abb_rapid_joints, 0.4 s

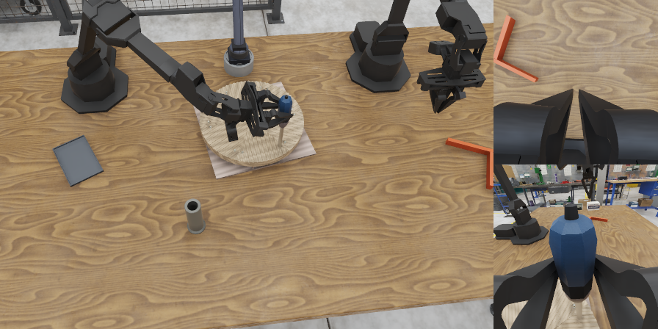R joints 48 31 78 80 45 83, 371 83 952, -8 94 -34, 100 9 1, 31. L joints 0 -7 103 0 78 0, 400 469 957, 10 0 -100, -1 -100 -1, 6. Camera 1031 -111 1744, -54 8 -84, 11 99 2
T_ROB_R: MoveAbsJ [47.8,30.6,77.8,80.1,44.6,82.9], vmax, fine, tool0;
T_ROB_R: g_MoveTo 31.3;
T_ROB_L: MoveAbsJ [0.4,-7.0,103.4,-0.3,78.1,-0.2], vmax, fine, tool0;
T_ROB_L: g_MoveTo 6.1;

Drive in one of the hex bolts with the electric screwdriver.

T_ROB_R: MoveAbsJ [47.8,30.6,77.9,80.2,44.6,82.8], vmax, fine, tool0;
T_ROB_R: g_MoveTo 21.3;
T_ROB_L: g_MoveTo 6.3;
